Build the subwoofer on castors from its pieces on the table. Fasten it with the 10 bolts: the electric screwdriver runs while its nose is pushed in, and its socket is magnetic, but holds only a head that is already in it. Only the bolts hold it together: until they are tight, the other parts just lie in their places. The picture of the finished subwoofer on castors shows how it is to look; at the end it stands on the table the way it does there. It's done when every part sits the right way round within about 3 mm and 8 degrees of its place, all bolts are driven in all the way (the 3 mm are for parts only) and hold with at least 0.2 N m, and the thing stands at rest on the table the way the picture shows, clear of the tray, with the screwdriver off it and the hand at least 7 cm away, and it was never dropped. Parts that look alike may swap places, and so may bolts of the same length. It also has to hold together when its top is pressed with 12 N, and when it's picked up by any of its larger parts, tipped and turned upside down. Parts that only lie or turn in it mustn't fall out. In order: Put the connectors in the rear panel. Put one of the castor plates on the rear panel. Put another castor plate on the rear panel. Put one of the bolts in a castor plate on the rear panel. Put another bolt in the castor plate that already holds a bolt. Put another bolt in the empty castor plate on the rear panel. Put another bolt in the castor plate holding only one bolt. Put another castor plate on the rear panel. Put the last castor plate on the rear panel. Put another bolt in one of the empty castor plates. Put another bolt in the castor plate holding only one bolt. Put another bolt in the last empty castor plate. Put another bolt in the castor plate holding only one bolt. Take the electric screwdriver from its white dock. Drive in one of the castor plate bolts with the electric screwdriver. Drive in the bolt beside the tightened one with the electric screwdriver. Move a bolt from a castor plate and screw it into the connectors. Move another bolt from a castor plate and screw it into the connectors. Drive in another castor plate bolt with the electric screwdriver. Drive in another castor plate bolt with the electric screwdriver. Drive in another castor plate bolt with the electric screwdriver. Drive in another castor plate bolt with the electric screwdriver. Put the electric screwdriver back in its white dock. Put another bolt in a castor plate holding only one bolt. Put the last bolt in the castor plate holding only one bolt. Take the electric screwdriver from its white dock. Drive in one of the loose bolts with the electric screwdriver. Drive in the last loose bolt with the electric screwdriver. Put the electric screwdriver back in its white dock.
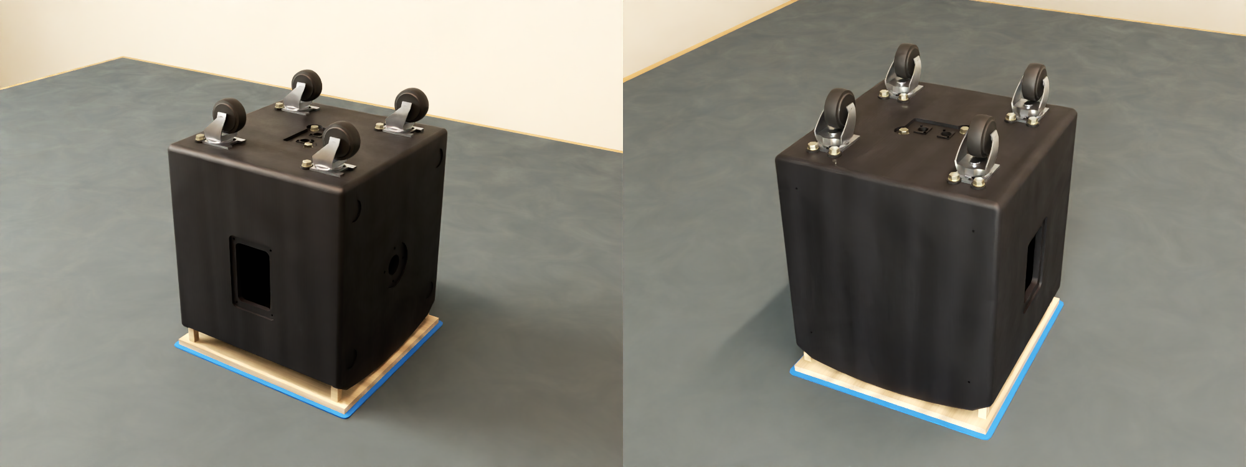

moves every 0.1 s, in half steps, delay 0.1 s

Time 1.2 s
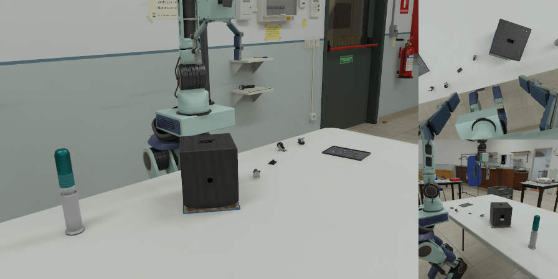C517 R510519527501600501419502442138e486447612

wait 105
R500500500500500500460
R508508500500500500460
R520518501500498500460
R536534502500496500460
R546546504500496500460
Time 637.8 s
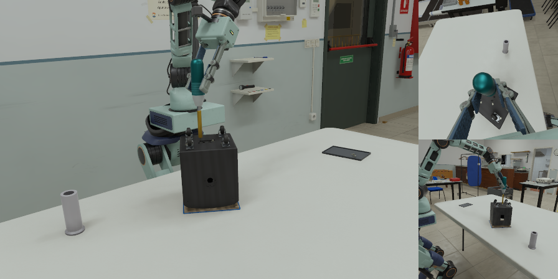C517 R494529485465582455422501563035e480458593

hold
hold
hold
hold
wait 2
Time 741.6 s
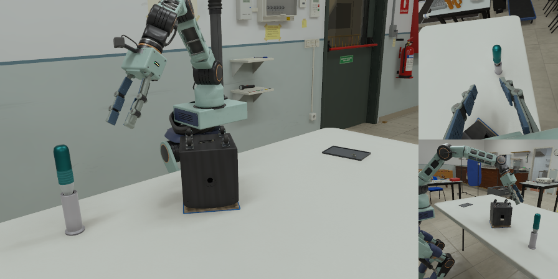C517 R447545468465582455422501563060e479475585

hold
hold
hold
hold
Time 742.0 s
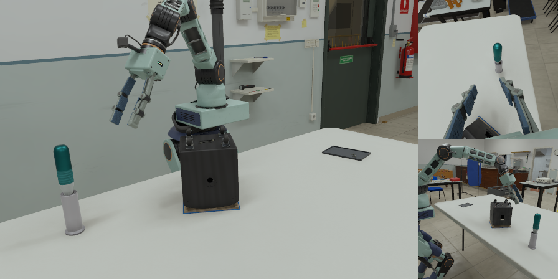C517 R448545468465582455422501563060e481475586

hold
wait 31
R502500500500500500460
R518500503500498500460
R536498506500496500460
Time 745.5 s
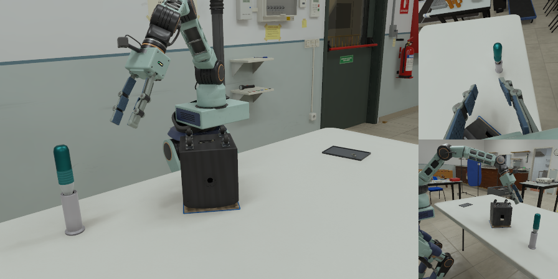C517 R449545468465582455422501562042e481474587

R556496507502494500470
R572496506502492500500
R589496507504488500500
R599496511504486500500
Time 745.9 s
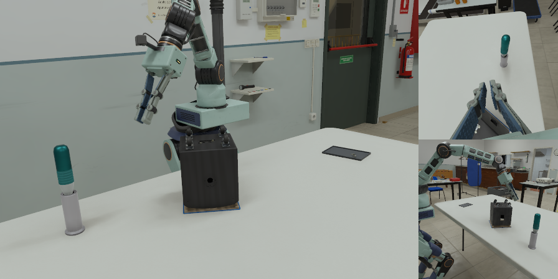C517 R464545470468583454418500557012e486471589

R605496513504486500500
R605498513504484498500
R603500513504484498500
R605500515506482500500
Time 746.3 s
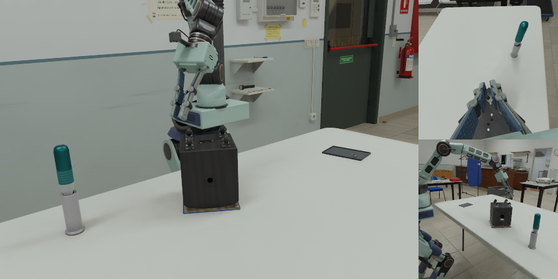C517 R484544472473584452413500548012e491468591

R607500519506482500500e532490506
R603502521504482500500
R599504523504480500500
R597508525506480500500
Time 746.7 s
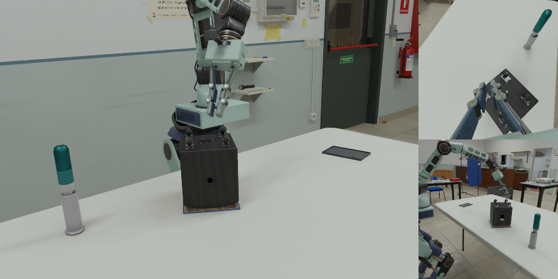C517 R507544476479585452407498536013e497466592

R598508527506480500500
R602510529506478500500
R598512531506478500500
R594514533504478500500
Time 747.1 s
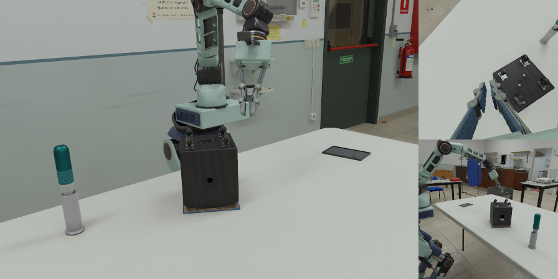C517 R532547484488587453402496518013e503465593

R592516535504480500500
R592518537506480500500
R592522541506478502500e528500503
R590522545504478502500
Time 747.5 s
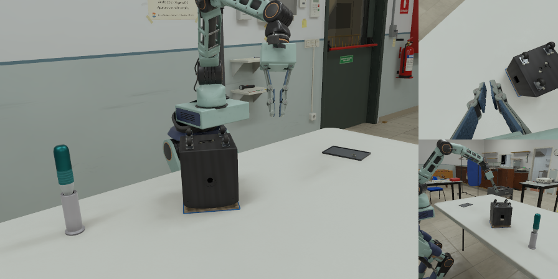C517 R552551492494589455400495503013e508465594

R589524549504478502500
R587530552506478502500
R583532550504480502500
R583532554504480502500
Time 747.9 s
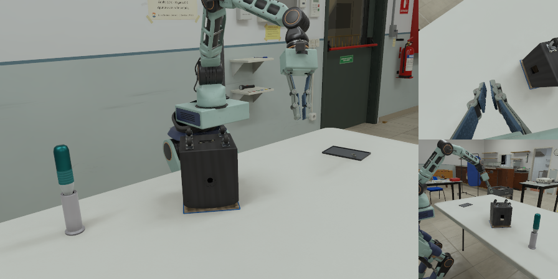C517 R571557503500590457401493486013e514465594

R581534558504480502500
R579536560504480502500
R575538562504480502500
R571538562504482502500
